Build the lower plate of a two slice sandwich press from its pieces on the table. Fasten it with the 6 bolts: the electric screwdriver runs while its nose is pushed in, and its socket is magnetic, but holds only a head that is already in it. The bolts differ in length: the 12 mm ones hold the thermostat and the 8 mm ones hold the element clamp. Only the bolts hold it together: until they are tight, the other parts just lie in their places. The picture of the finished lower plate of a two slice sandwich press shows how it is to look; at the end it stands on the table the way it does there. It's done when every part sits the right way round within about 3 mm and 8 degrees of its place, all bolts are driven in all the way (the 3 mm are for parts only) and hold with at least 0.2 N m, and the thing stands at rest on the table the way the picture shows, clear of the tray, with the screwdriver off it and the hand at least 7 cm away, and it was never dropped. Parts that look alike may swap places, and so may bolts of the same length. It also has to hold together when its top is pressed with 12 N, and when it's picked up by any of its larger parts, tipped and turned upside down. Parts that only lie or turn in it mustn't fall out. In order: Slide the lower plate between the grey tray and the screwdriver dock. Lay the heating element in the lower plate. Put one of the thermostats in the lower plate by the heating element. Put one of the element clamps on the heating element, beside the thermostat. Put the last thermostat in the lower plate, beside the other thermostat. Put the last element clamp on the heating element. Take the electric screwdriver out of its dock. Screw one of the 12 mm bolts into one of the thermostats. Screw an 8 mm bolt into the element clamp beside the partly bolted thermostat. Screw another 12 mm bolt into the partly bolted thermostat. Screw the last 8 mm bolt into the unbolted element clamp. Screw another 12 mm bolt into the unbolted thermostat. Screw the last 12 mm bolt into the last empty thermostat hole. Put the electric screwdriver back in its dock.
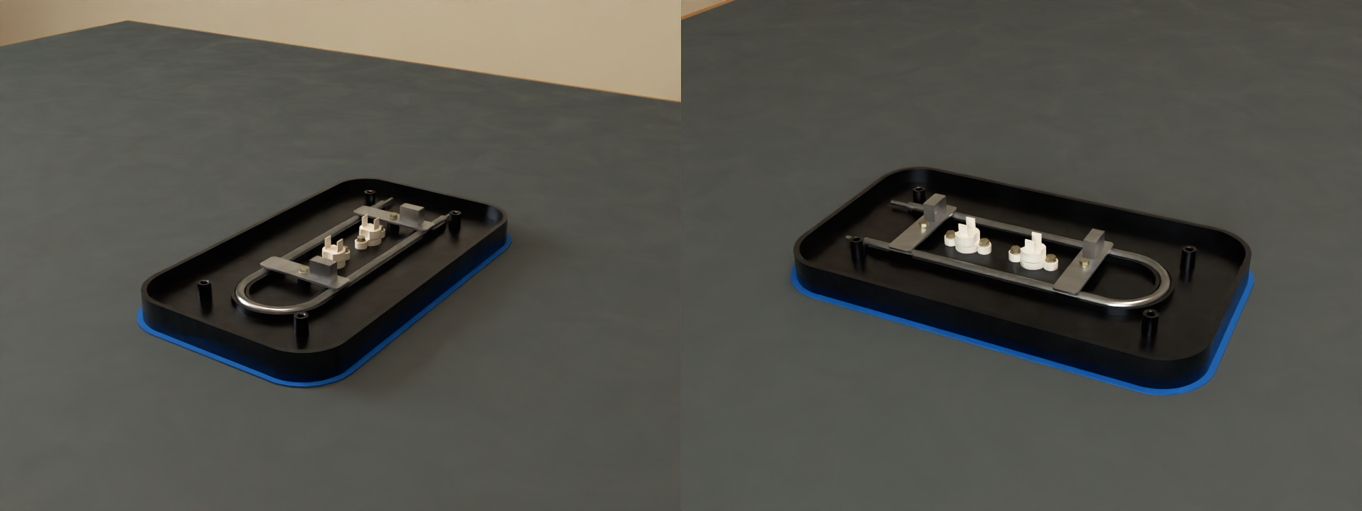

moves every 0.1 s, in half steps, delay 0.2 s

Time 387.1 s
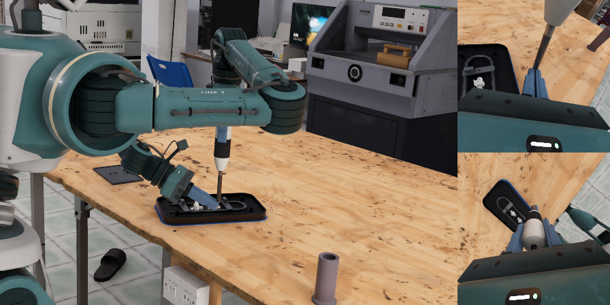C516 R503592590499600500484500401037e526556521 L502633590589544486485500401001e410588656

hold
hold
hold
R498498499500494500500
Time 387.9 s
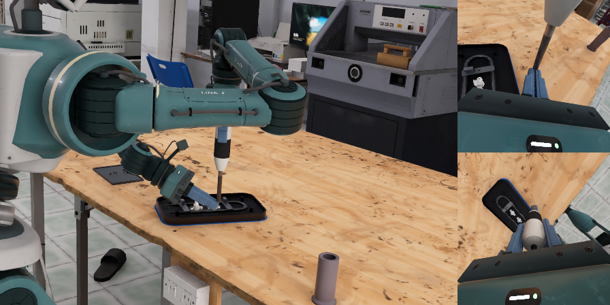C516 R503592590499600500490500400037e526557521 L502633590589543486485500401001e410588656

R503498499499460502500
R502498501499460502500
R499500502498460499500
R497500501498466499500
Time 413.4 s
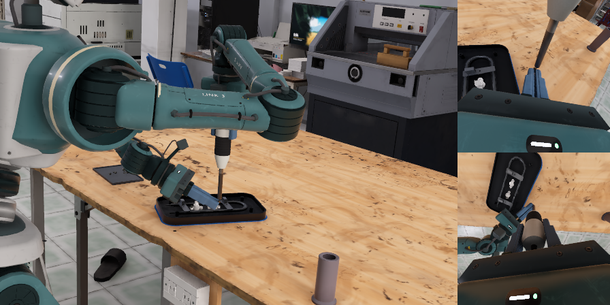C516 R503590590501600500585499447037e526559522 L502633591589543487485501401002e409587655

R500488500502500501500e502482494 L500498500
hold
R502494501
hold
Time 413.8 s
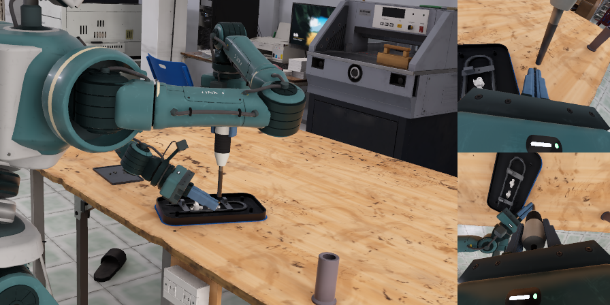C516 R502589590500600500585500447037e526557522 L502634590589543486485500401002e409588656

hold
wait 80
R500494500
R498480499e500478500
R498464499e498458499
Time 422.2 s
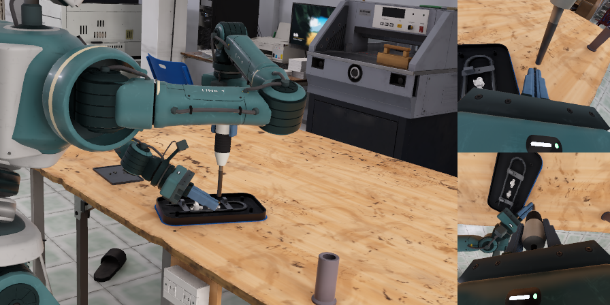C516 R503588590500600500585500447037e526556522 L502633590589543486485500401002e409588655

R497460501e498450496
R499466502e497456498 L500498500499500497500
R499470502e497460498 L504480501497500479500
R498478499 L506474499494500462500
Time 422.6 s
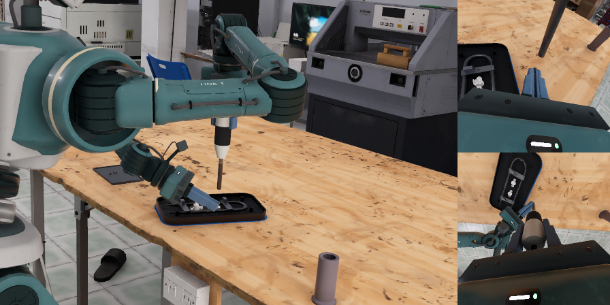C516 R502583590500600500585500447037e526550521 L502634590589543486485500401002e409589656

R500482500e497478498 L506468499492500454500
R502484501 L503466499494500455500
L500472500495500463500
L498480499496500473500
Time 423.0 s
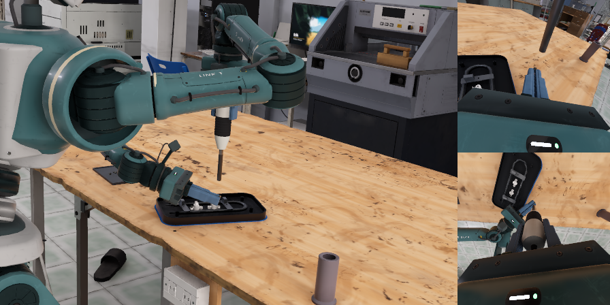C516 R502578590500600500585500447037e525544521 L503628590596523485485500401002e402598653

R498498499 L501486498498500482500
L501490498499500487500
hold
L500498500499500497500
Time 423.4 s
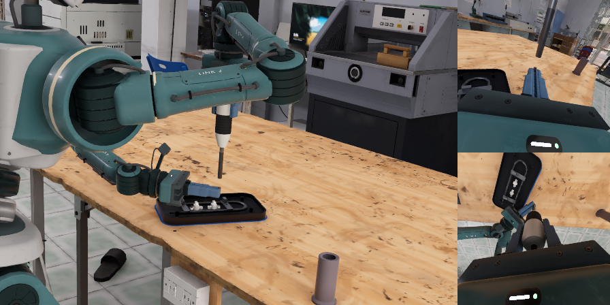C516 R502578590500600500585500447037e525543521 L503624590599502485485500401002e396606649

hold
hold
hold
hold
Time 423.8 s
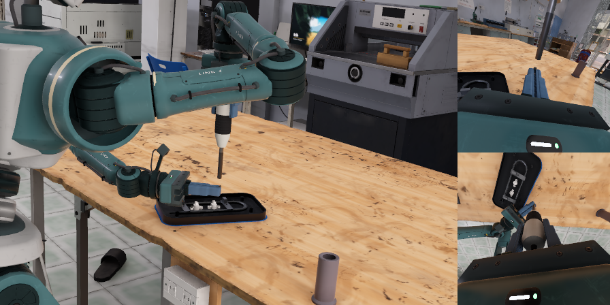C516 R502578590500600500585500447037e525543521 L503623590599499485485501401002e395607649

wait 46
R500498500e498492499
R500502500
R500508500e499488497
R500510500
R500510500e498488496
R500512500 L498502499
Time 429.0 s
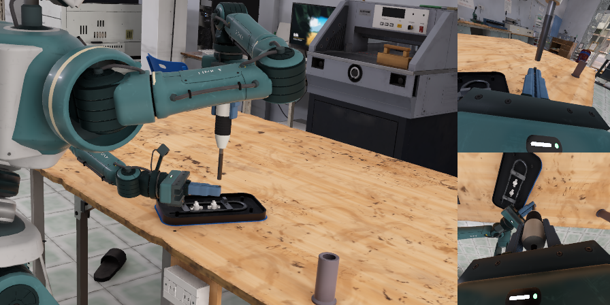C516 R502579590500600500585500447037e525542520 L503623590599499485485501401002e395607649

R500508500
R500504500
R500502500
R500502500
